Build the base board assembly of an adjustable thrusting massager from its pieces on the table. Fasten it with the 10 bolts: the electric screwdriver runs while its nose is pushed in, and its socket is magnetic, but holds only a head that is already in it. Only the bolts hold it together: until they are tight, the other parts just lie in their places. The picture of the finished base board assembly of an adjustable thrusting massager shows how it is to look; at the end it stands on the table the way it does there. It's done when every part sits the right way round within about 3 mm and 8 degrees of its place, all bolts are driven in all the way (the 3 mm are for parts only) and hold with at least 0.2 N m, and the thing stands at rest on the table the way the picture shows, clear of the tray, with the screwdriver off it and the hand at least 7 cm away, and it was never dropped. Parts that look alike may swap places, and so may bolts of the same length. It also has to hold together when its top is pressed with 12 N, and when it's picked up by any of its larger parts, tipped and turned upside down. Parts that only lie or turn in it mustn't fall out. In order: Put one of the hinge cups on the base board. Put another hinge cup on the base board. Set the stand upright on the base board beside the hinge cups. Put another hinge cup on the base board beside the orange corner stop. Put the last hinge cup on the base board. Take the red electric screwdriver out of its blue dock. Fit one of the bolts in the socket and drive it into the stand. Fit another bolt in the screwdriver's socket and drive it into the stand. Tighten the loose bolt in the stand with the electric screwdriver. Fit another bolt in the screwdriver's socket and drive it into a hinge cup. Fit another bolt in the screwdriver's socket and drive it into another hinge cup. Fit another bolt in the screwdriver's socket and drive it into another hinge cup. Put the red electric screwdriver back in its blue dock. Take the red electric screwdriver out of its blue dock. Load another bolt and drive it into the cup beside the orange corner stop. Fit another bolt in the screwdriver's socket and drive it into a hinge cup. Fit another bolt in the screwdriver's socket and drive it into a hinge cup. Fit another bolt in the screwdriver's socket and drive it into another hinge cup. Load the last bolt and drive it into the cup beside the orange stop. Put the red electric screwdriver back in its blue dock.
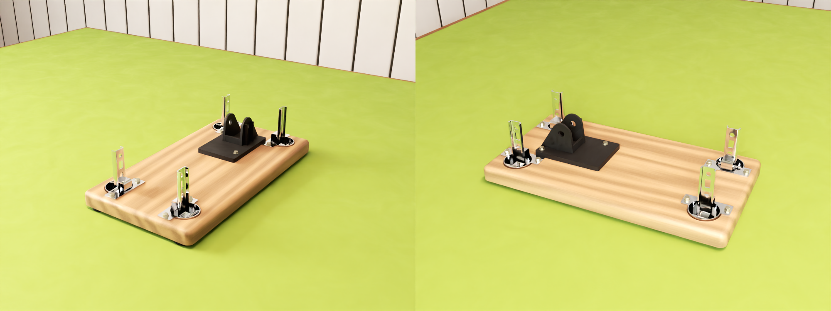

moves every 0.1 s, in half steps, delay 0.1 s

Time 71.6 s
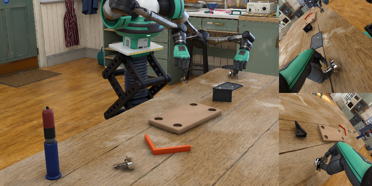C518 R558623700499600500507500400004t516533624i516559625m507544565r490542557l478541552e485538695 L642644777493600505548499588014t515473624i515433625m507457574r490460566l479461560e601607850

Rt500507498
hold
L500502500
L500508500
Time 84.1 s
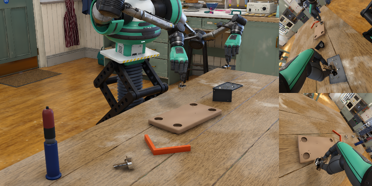C518 R549616649499600500507500400004t515533624i516559625m507544565r490542557l478541552e474535645 L620616734500600500548500588003t515466624i516440625m507456566r490458558l478459553e590602814

B531463501
B526469501
B520476500
B513484499
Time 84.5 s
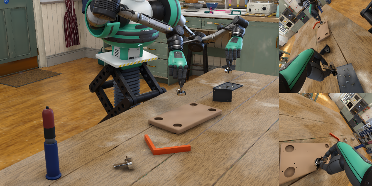C518 R546616629499600500507500400004t515533624i516559625m507544565r490542557l478541552e471535625 L616616713500600500548500588003t515466624i516440625m507456566r490458558l478459553e587602794

B507492500
hold
hold
Ri501494499
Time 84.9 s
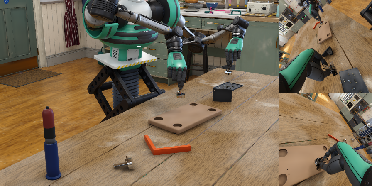C518 R545616623499600500507500400004t515533624i516559625m507544565r490542557l478541552e470535619 L615615708501600500548500588003t515466624i516440625m507456566r490458558l478459553e586602788

hold
Rt500507498i501493498
Lt502494499
hold
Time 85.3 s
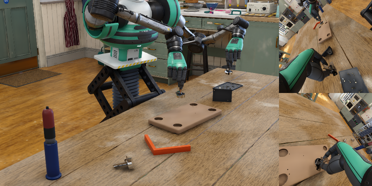C518 R545615623499600500507500400004t515533624i516560626m507544565r490542557l478541552e470535619 L615615708501600500548500588003t515466624i516440625m507456566r490458558l478459553e586602788

Lt501493498
hold
hold
hold
